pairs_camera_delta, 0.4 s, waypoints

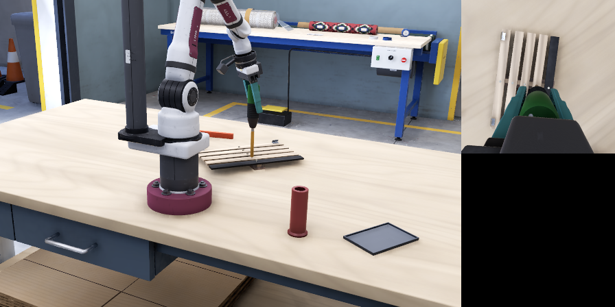R 77 -143 1727, 22 89 40, 38 30 -87, 37. Camera 600, 2 -95 -32

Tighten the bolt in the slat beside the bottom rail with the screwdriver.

position x=+1 y=+11 z=+5 rotation rx=+0.1 ry=+0.0 rz=+0.0 grip=-37
